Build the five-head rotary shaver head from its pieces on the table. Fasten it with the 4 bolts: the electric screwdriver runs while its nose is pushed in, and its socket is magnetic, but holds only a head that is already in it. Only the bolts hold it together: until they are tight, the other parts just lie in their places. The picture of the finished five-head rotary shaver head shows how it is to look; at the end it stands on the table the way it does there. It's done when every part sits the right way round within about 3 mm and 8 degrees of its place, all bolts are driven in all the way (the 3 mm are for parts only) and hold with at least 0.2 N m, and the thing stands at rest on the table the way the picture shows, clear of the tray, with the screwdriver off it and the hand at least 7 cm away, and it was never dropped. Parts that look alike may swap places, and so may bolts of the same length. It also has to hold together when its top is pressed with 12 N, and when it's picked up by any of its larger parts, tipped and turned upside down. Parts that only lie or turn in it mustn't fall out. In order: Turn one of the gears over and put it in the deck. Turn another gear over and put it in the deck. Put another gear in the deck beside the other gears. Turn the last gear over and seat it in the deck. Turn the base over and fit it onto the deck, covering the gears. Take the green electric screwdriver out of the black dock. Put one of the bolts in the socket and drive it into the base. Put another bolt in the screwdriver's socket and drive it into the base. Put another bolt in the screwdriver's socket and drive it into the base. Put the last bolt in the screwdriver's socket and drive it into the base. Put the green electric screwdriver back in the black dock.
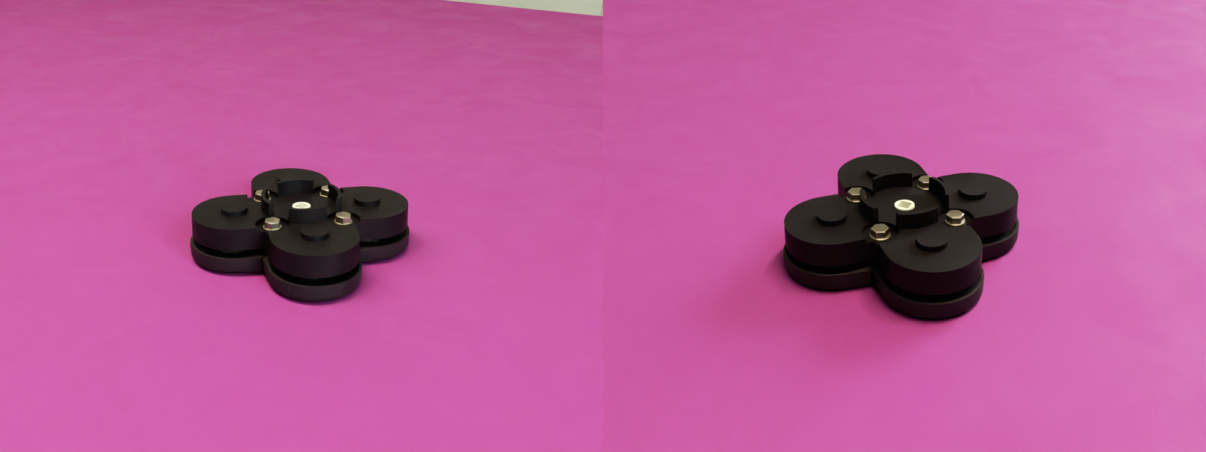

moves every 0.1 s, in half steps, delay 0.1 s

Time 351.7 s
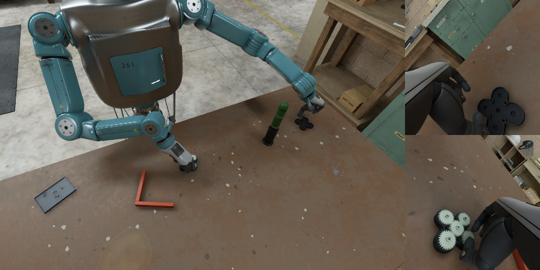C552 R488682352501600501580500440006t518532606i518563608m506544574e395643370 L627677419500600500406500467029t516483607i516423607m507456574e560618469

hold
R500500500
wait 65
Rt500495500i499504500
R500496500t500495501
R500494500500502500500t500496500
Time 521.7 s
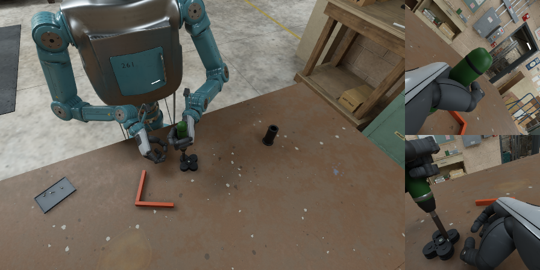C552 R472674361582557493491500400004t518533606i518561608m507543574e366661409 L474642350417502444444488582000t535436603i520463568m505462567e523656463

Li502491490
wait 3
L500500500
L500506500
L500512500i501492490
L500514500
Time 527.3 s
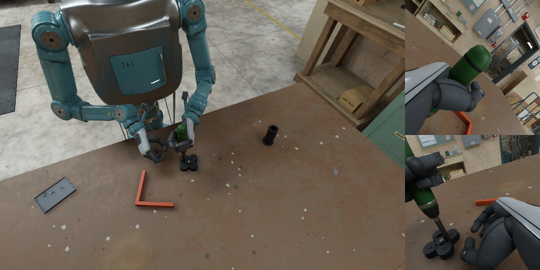C552 R471674361582557493491500400004t518533606i518561608m507543574e366661409 L474646350418506443442491581000t535436603i520463568m506463566e509661466

hold
hold
hold
Lm499490491
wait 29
Lm500490491
hold
hold
hold
Lm499490491
hold
hold
hold
hold
hold
hold
Li501492490
hold
hold
hold
hold
hold
Li500492490
hold
hold
hold
hold
hold
hold
hold
hold
hold
R495498496501500502500 L499536498503502508500
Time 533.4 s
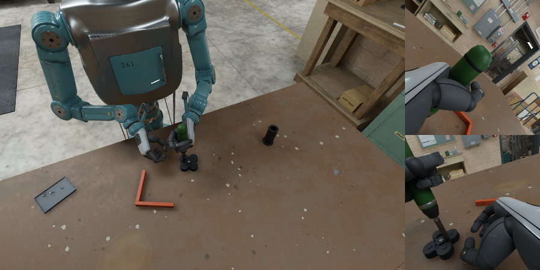C552 R471674361582557493491500400004t518533606i518561608m507543574e366661409 L475646350418505443442491581000t535436603i520463568m506463567e509661466

R463482496501502504500e468490489 L499528488510502508500m499490491
R432468494501504509500 L500520476519504509500
R417472480505510518500 L502524464526504509500e510492459
R417482468510516528500i500499500 L504528461530502508500e522486451
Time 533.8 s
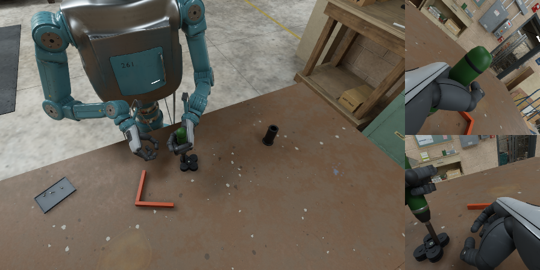C552 R461669360579561491489500401004t518533606i518561608m507543574e359659408 L474646346418510444443481580000t535436603i520463568m505463567e507661463

R416492464512518531500 L504532461532500507500e528482446
R414498461515516531500 L504534461532500504500e531478447
R410500456515514531500t500501500 L504530468530500504500e533476453
R409500454516512530500t500500501 L506524477522500504500e531476464
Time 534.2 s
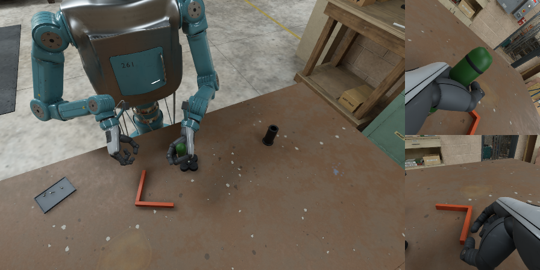C552 R442668352563577489476506403004t518533606i518560608m507543574e352655402 L474650338418521447444462573000t535436603i520463568m505463566e512657450

R408500457515510528500t500502499i500498499 L506514488512500504500
R409500461514508524500t500504498i500495498m500500497 L505506497m500490492
R409502464512504521500t501506497i501494497 L503500500m501490492
R407504465511500519500t501504499i501497499m500500497e430440483 L504496499
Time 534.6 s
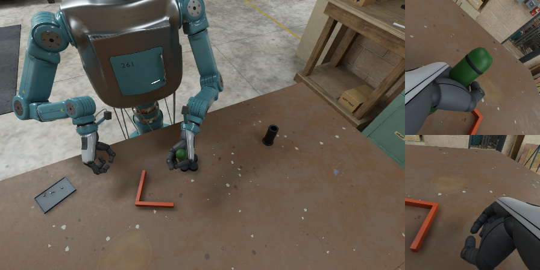C552 R422668344547588495468511406000t518536605i519557606m507543572e343648395 L475650335418524449444455570000t535436603i519463568m505462566e515654444

R405506466509496516500t500498502i500503502m500500502 L504492495
R407506468506492513500i499503502m499500504 L504490492
R406504471504488509500t499498502 L501486492e512490486
R404504472500486507500 L499484491i502492491
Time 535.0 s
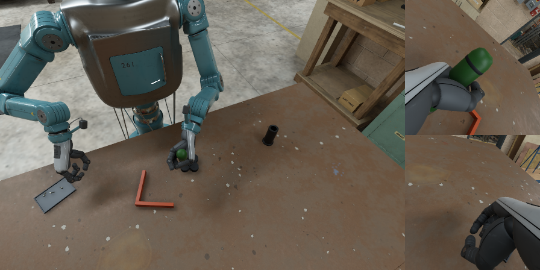C552 R401670337537593502471513405000t518536606i519558607m506543574e327634394 L475648334417523449444455570000t535436603i519463568m505462566e516653443

R406504473499482506500 L499490496
R411508474498482504500t500501499
R423514478496484505500t500501500
R441526485496488505500
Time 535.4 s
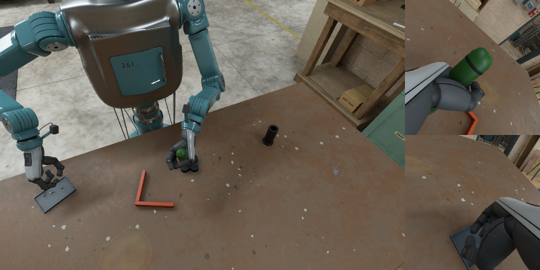C552 R382671332534594506483512402000t518536606i518558607m506543574e314616400 L475646333417523449444455570000t535436603i520463568m505462566e517652441

R464540491498494501500t500502499i500498499m500501499
R483544497t501506497i501495498m500500497 Lm501490491
R494528499t501509495i501492496
R498510501t501508496i501493496m500500497 L500500500
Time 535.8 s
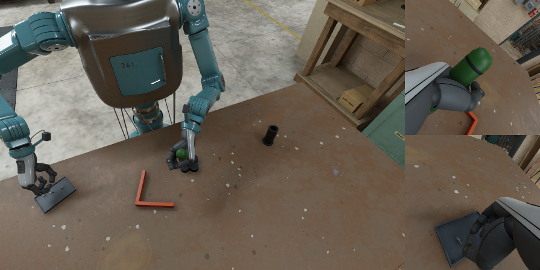C552 R375678330533594506487511401000t518540605i519555606m506543572e313616405 L475646333417523449444455570000t535436603i520463568m506462566e517652441

Rt499496502i499503502m500500502
Rt499496503
hold
Rt500498501
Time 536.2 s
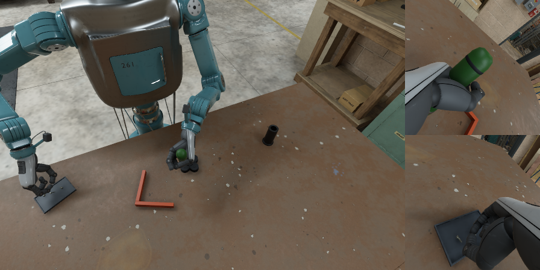C552 R375679330532594506487510401000t518539606i519556607m506543573e313616405 L475646333417523449444455570000t535436603i520463568m506462566e517652441

Rm500501501
hold
Lm500491491
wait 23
Lm501490491
hold
hold
hold
hold
hold
hold
Lm500490491
hold
hold
hold
hold
hold
hold
hold
hold
hold
hold
hold
hold
hold
hold
hold
hold
Rt500499500
R506508501
R513516501
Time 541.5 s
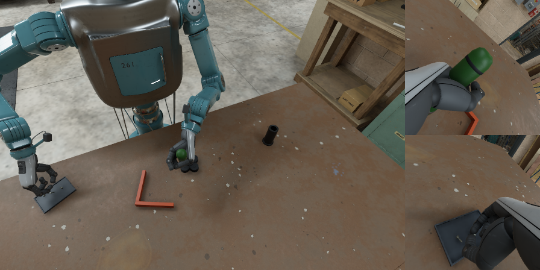C552 R375679330532594506487511401000t518537606i518557608m506544574e313616405 L475647333417523449444455570000t535436603i520463568m505462566e517652441

R516520501
R514518502
R508514501
R504512499
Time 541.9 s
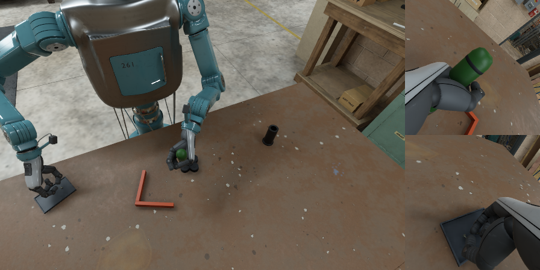C552 R378683331532594506487511401000t518537606i518557608m506544574e315619404 L475647333417523449444455570000t535436603i520463568m505462566e517652441

R500512500
R500510500
R500506500
hold
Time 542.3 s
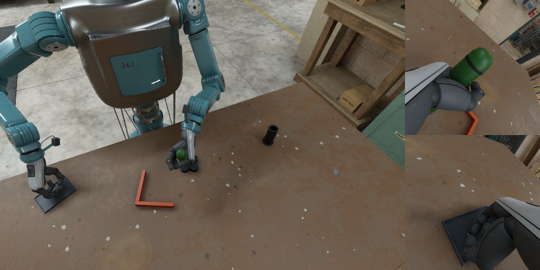C552 R378685331532594506487511401000t518537606i518557608m506544574e316621404 L475647333417523449444455570000t535436603i520463568m505462566e517652441

hold
hold
hold
Re513534522
hold
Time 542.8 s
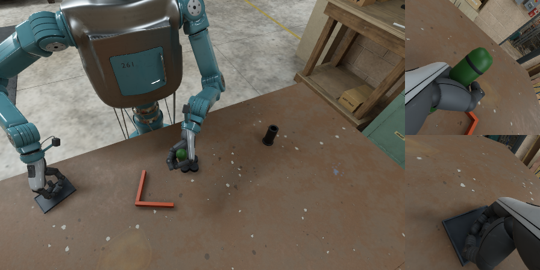C552 R378685331532594506487510401000t518537606i518557608m506544574e316621404 L475647333417523449444455570000t535436603i520463568m505462566e517652441

hold
R500500500
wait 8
Rt500504500i501495500 Lm501490492
hold
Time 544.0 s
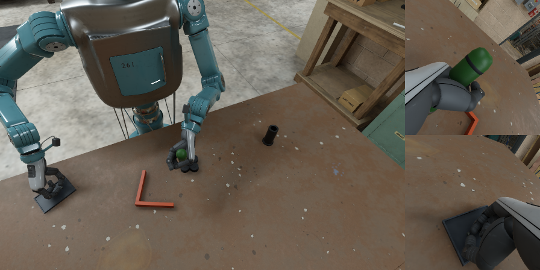C552 R378686331532594506487511401000t518537606i518557608m506544574e317626407 L475647333417523449444455570000t535436603i520463568m505462566e517652441

Rt500504500i501495500
Rt500503500i500497500
Rt500500499i500498499 Li501492490
Rt501502497i501497497m500500498
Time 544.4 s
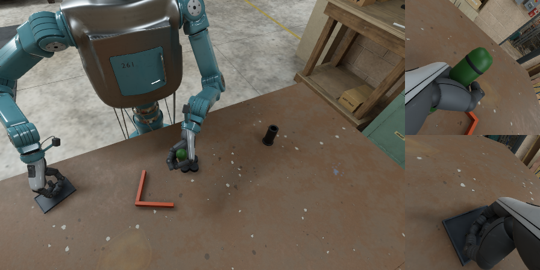C552 R378685331532594506487511401000t517540607i519553609m506544574e317626407 L475647333417523449444455570000t535436603i520463568m506462566e517652441

R500498500t501505496i501495496m500500497
R500492500m500500497
R500488500m500500497 Li502492490m500491491
R500486500i501495497m500500497
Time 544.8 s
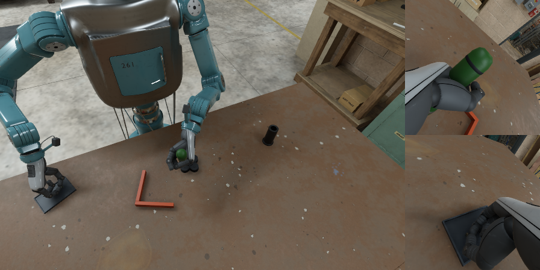C552 R378685331532594506487511401000t518539606i519553608m506544572e317625407 L475647333417523449444455570000t535436603i520463568m506462566e517652441

R500484500m500500497
R500482500m500500497
R500484500m500500497
Rm500500497
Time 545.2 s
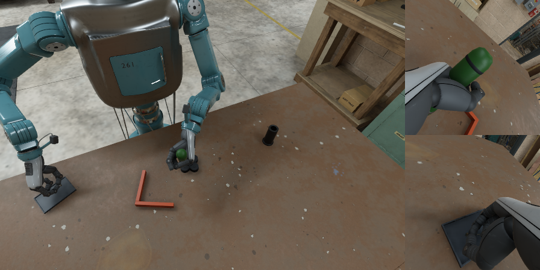C552 R378681331532594506487510401000t518539606i520553608m506544568e316624406 L475647333417523449444455570000t535436603i520463568m505462566e517652441

Rm500500497
Rm500500497
Rm500501498 Li501492490
Re527550528
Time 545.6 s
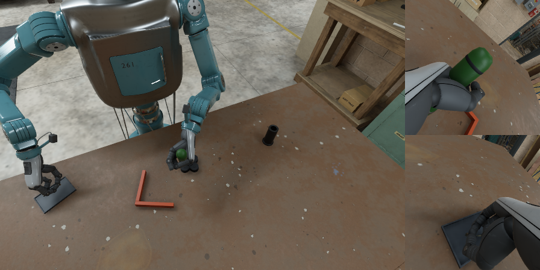C552 R378680331532594506487511401000t518539606i520553608m506544564e316623406 L475647333417523449444455570000t535436603i520463568m505462566e517652441

hold
hold
hold
hold
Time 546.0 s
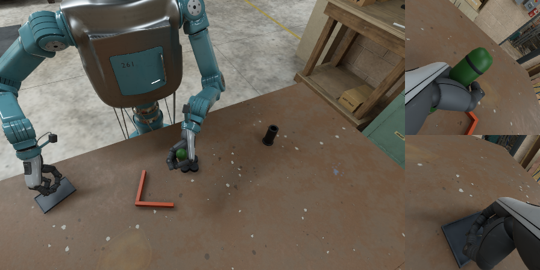C552 R378681331532594506487511401000t518540606i520552607m506545563e320630410 L475647333417523449444455570000t535436603i520463568m505462566e517652441

hold
hold
hold
hold
hold
hold
hold
hold
Li501491491
hold
hold
hold
hold
hold
Li502492491
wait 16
Li501492490
hold
hold
Lm500490492
R506490501499500498500 L502486499
R514474500498500497500 L500462497
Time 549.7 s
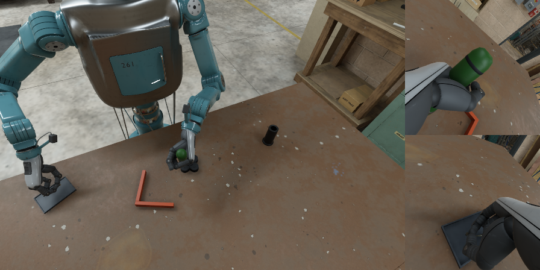C552 R378680331532594506487510401000t518540606i520552607m506545563e320630410 L475646333417523449444455570000t535436603i520463568m505462566e517652441

R536468499493502490500 L503450490501498504500e518482473
R564472501488504479500 L507458478503496515500e522478472
R583480503486506473500 L510470466503494525500e518478473
R587484502485506472500 L511476460501492529500e512478475
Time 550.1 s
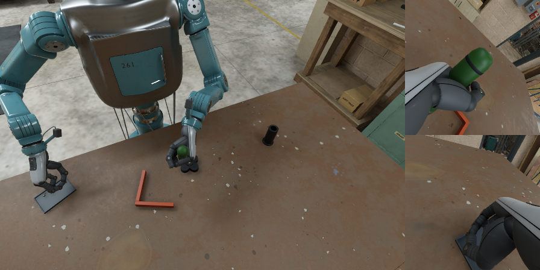C552 R389674330542591499486506401000t518540606i520552607m506545563e322633410 L476638329417517447447450568000t535436603i520463568m505462566e520649437

R587486502482506471500 L513480456502490530500e509480474
R588486504482506471500 L514480454501490533500m501490491e508478473
R589486506484506470500 L513480452501490533500e505478472
R589486508484504470500 L511480453502490530500e501478470
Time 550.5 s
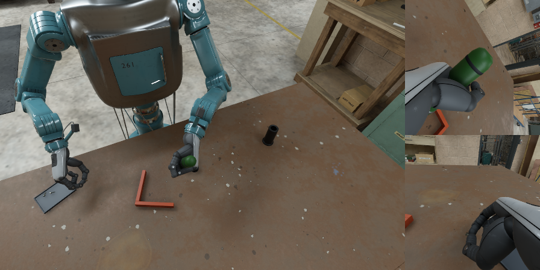C552 R408671330560579486482497402000t518540606i520552607m506545563e334646414 L479633319419497442456438565000t535436603i520463568m505462566e522645431

R589486508482504471500 L511480453502490530500e494480470
R589486508482506471500 L509480454503490532500i502492491
R588486507484506470500 L511480456503490532500
R588486507485506472500e583528532 L508480455503488532500
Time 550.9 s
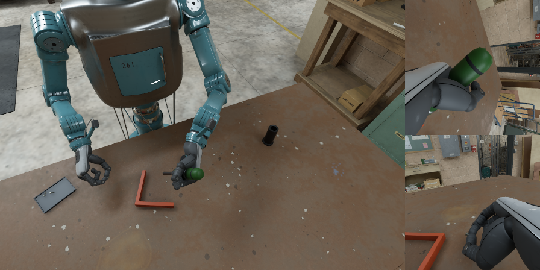C552 R428667331574562475476489403000t518540606i520552607m506545563e351657422 L481628309426479437469427561000t535436603i520463568m506462566e520640425

R583488503486506476500e565518513 L501484460501490529500
R574492497489504481500e549514493 L489496474500494524500
R562496491495502489500e537510479 L472514495498498518500
R550500484e529506468 L454532515495502511500i501492491
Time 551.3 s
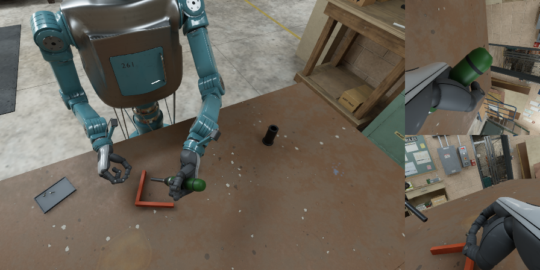C552 R446664331582547467471484406000t518540606i520552607m506545563e366661425 L481625302435464433481422560000t535436603i520463568m506462566e514639420

R534502486499500498500 L453530521493504505500
L475516513
R504500499
hold
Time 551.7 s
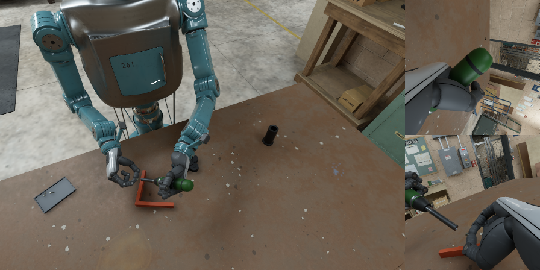C552 R452664328583545466470484406000t518540606i520552607m506545563e371662420 L474630305436459435485424563000t535436603i520463568m506462566e509643423

Lm500491491
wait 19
Lm501490492
hold
hold
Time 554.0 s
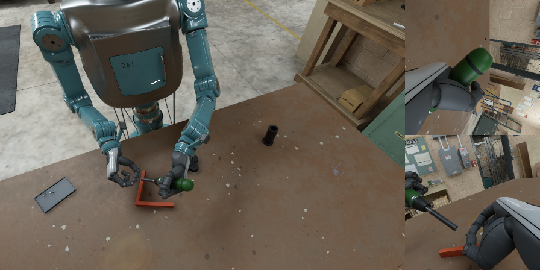C552 R452664329583546466471484406000t518540606i520552607m506545563e371662420 L474630305435459435485424563000t535436603i520463568m505462566e509643423

hold
hold
hold
Li501492490
hold
hold
Lm500491491
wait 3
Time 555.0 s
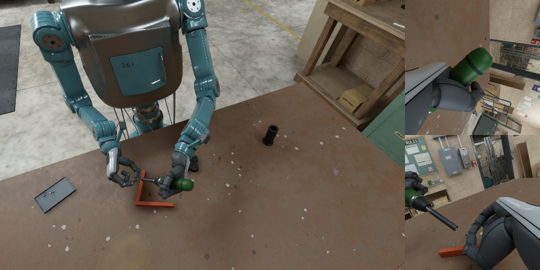C552 R452664329583546467471484406000t518540606i520552607m506545563e371662420 L474630305435459435485424563000t535436603i520463568m505462566e509643423

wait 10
Li502491491
hold
Re491500491
Re474496477
Re460492460
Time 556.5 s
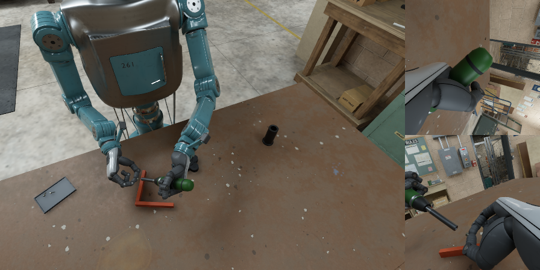C552 R452664329583545467471484406000t518540606i520552607m506545563e370662420 L474630305435459435485424563000t535436603i520462568m505462566e509643423

Re454488452
Re454484445
Re454478442
Re463478448
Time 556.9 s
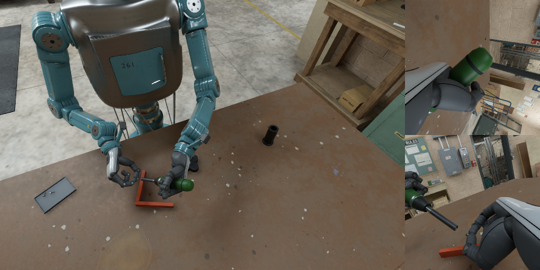C552 R452664329582546466470484406000t518540606i520552607m506545563e361660410 L474630305435459435485424563000t535436603i520462568m505462566e509644423

R503500500493508505500e496496481
R506498501487516509500 Lm500490492
R510494503482520510500
R510494503482522510500 Li501492491
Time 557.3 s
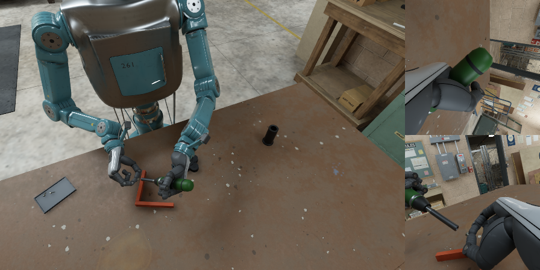C552 R452664328578546457464477410000t518540606i520552607m506545563e360659406 L474630305435459435485424563000t535436603i520462568m505462566e509644423

R507494503482522510500
R508496501484520509500e539508517
R510494500487514506500
R508492497492508503500 Lm501491491
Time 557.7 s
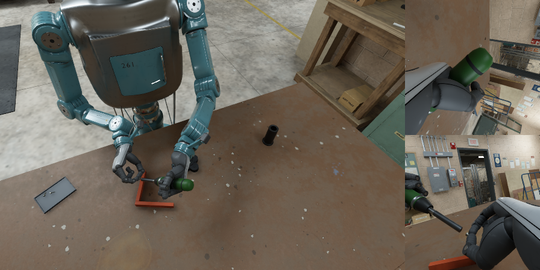C552 R454663328567545441453464419000t518540606i520552607m506545563e370662412 L474630305435459435485424563000t535436603i520462568m505462566e509643423

R506496498
Li501492490
hold
hold
hold
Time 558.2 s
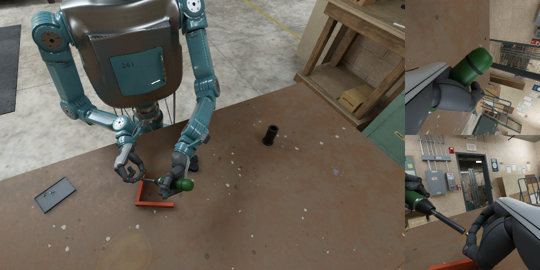C552 R455662328565544438452461421000t518540606i520552607m506545563e373662412 L474630305435459435485424563000t535436603i520463568m506462566e509643423

hold
hold
hold
Li502492491
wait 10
Li501492491
hold
Lm500490492
hold
hold
R500498500503498498500
R502494499509492496500
R503494498511490495500
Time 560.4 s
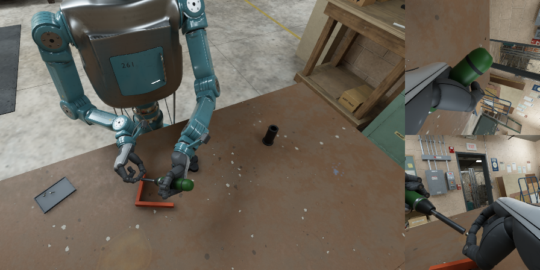C552 R455662328566545439452463421000t518540606i520552607m506545563e372662412 L474630305435459435485424563000t535436603i520463568m505462566e509643423

R504496499
R503498498
hold
R500500497 Lm500491491
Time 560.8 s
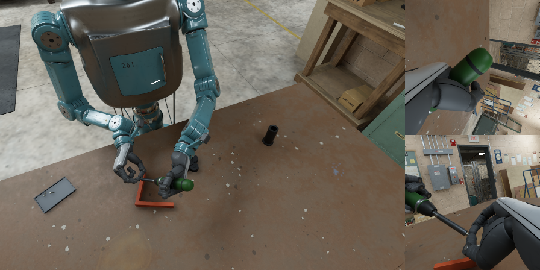C552 R455661327569546444455468417000t518540606i520552607m506545563e371662410 L474630305435459435485424563000t535436603i520463568m505462566e510643423

R500500497
R499498496
hold
R500498497505506504500e510500493
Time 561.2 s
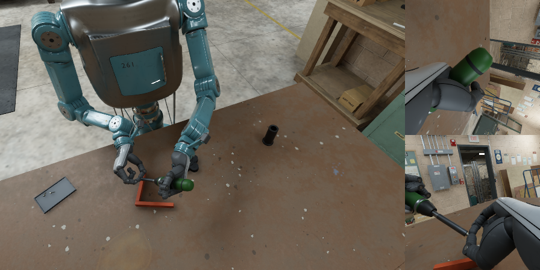C552 R455661327569546444455468417000t518540606i520552607m506545563e371662410 L474630305435460435485424563000t535436603i520463568m505462566e510643423

R501498502515516507500e526502482
R503496505524524510500e537500469
R503496505527526510500e543496460 Lm501490491
R503494505521520509500e537492462
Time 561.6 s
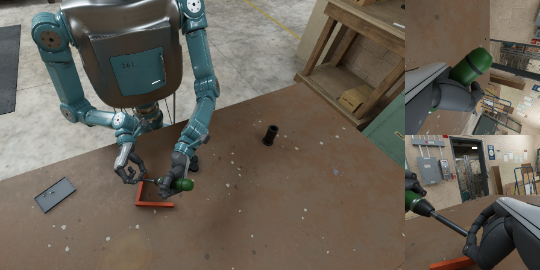C552 R455661327562554443448474419000t518540606i520552607m506545563e376662406 L474630305435459435485424563000t535436603i520463568m505462566e509644423

R503496505513512508500e525494473
R501498504508506504500e511496480
R498502501e497496482
R496502501e490496485
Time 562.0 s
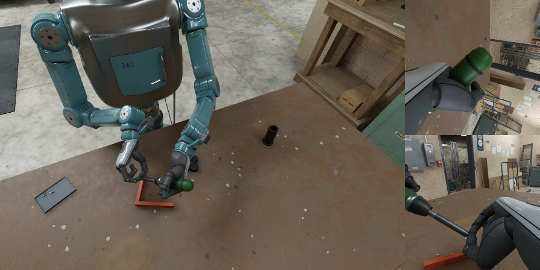C552 R455661328552563443440480422000t518540606i520552607m506545563e381661400 L474630305435460435485423563000t535436603i520462568m506462566e510643423

R494502502e488496486
R495502503
hold
Li501492490
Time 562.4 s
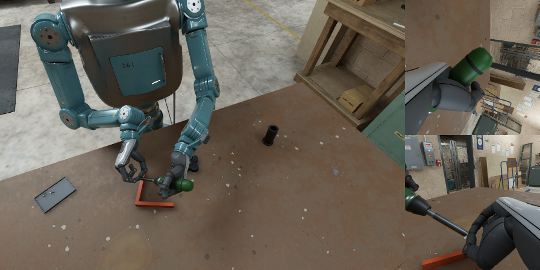C552 R455661328552564443440480422000t518540606i520552607m506545563e379660397 L473630305436459435485423563000t535436603i520462568m506462566e509644423

hold
hold
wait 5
Lm500490492
hold
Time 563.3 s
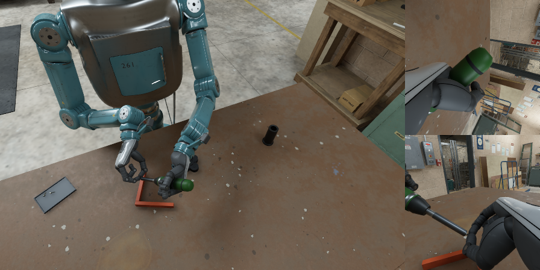C552 R455661328552564443440480422000t518540606i520552607m506545563e379660397 L474630305436459435485423563000t535436603i520463568m506462566e509644423

hold
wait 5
Li502492491
hold
hold
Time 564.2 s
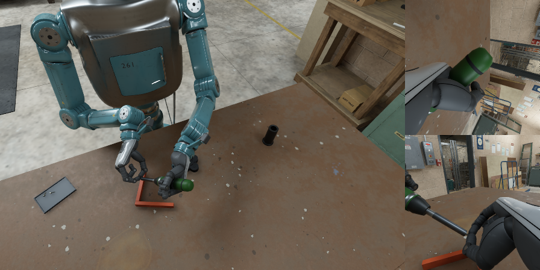C552 R455661328552564443440480422000t518540606i520552607m506545563e379660397 L474630305436459435485423563000t535436603i520463568m505462566e509644423

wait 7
Li501492490
hold
hold
hold
hold
hold
R500502500t500504498i500496498
Rt500502499i500499499
